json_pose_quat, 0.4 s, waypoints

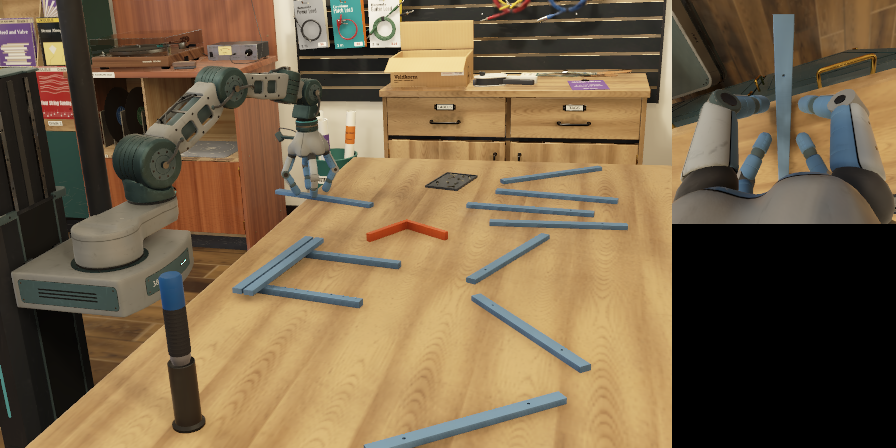R 277 641 791, 0 0 -100, 88 48 0, 59, tips 0 -39 158, 39 0 157, 0 39 157, -39 0 157. Base. Camera 1007 -1332 1400, -30 90 -32, 95 30 -5
{"arm": {"position": [0.277, 0.641, 0.791], "rotation": [0.002, 0.509, 0.861, 0.001], "gripper": 0.059, "thumb": [0.000, -0.039, 0.158], "index": [0.039, 0.000, 0.157], "middle": [0.000, 0.039, 0.157], "ring": [-0.039, 0.000, 0.157]}, "base": [0.000, 0.000, 0.000]}

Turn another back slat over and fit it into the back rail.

{"arm": {"position": [0.277, 0.641, 0.778], "rotation": [0.002, 0.513, 0.858, -0.003], "index": [0.040, 0.000, 0.158], "middle": [0.000, 0.040, 0.158], "ring": [-0.040, 0.000, 0.158]}}
